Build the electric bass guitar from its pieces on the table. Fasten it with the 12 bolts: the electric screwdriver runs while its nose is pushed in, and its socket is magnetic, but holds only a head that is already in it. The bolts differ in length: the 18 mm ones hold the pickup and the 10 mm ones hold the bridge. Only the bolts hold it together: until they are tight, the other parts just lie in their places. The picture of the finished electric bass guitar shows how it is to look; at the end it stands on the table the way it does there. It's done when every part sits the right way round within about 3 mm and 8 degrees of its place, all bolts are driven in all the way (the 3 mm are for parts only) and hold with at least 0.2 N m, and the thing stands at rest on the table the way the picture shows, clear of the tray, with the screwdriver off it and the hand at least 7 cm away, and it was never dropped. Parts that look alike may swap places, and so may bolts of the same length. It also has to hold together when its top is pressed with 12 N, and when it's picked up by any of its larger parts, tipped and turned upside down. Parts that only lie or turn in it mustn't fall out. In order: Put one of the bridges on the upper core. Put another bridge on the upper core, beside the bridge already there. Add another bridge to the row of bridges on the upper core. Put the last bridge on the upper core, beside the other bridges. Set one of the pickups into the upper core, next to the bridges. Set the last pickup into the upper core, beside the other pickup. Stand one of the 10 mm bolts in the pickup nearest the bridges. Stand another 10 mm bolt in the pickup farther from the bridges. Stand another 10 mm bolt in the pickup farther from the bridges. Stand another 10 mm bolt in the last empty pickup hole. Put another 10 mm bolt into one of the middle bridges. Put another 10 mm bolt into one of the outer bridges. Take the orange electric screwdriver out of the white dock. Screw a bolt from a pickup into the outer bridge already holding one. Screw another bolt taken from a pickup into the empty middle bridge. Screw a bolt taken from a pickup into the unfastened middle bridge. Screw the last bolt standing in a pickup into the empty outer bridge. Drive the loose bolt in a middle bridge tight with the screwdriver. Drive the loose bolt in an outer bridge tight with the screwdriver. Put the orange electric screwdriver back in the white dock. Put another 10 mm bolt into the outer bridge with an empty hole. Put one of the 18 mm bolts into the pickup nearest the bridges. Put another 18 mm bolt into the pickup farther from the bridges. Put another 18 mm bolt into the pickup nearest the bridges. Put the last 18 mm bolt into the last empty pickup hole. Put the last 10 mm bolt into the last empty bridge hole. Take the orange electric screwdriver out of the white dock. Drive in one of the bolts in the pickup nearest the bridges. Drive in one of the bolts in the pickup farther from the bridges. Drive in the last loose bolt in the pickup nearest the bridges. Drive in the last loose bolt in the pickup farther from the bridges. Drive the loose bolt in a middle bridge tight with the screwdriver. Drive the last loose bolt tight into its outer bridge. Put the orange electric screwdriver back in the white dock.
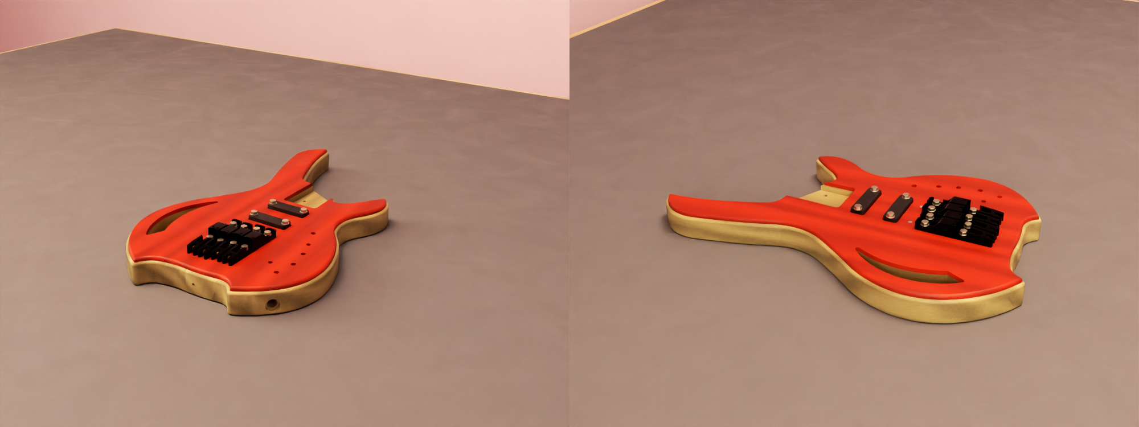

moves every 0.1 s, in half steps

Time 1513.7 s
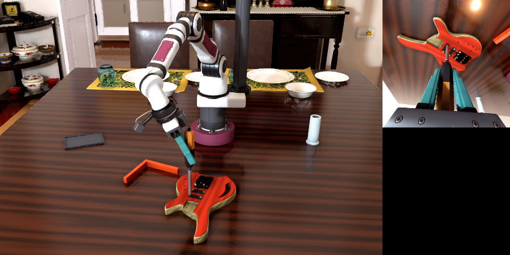C525 R497641495541591505489499599027

hold
hold
hold
hold
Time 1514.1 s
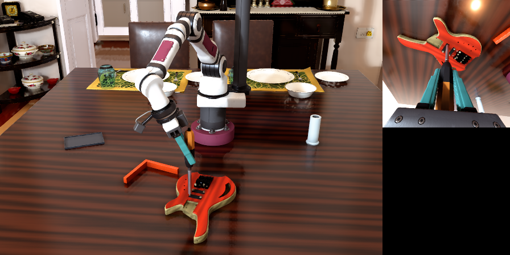C525 R497641495541591505489499599027

hold
hold
hold
hold
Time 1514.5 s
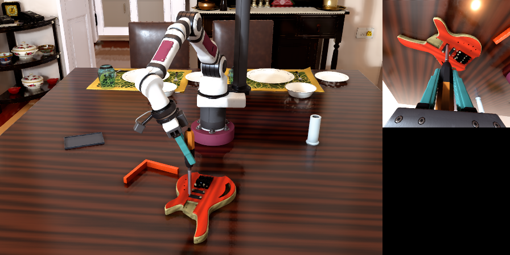C525 R497641495541591505489499599027

hold
hold
hold
hold
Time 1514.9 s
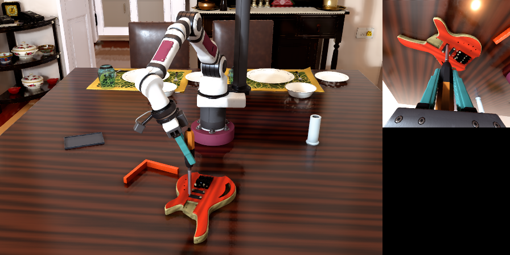C525 R497641495541591505489499599027

hold
hold
hold
hold
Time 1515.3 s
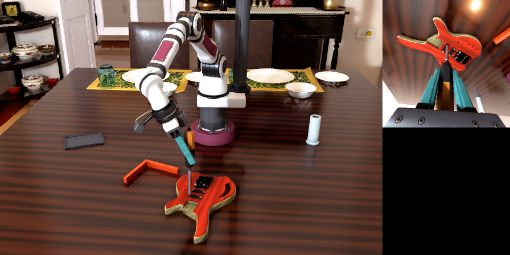C525 R497641495541591505489499599027

hold
hold
hold
hold
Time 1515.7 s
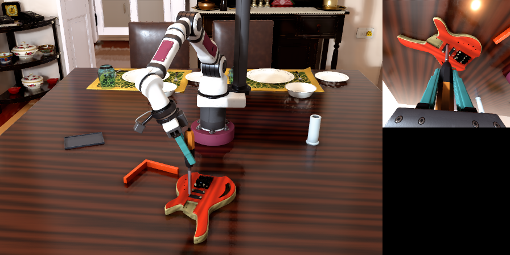C525 R497641495541591505489499599027

R500502500
R500504500
R500508500
R500512500
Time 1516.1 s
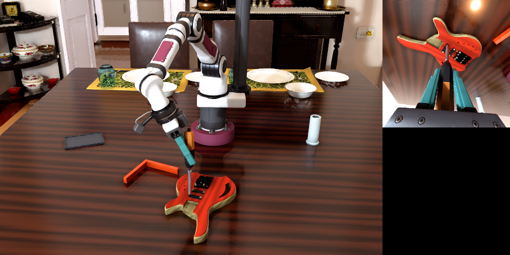C525 R497641495541591505489499599027

R500512500
hold
hold
hold
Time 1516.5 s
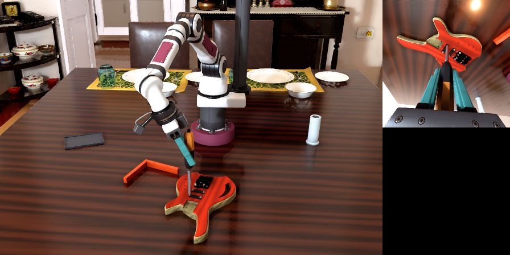C525 R497642495541591505489499599027

hold
R500508500
hold
hold
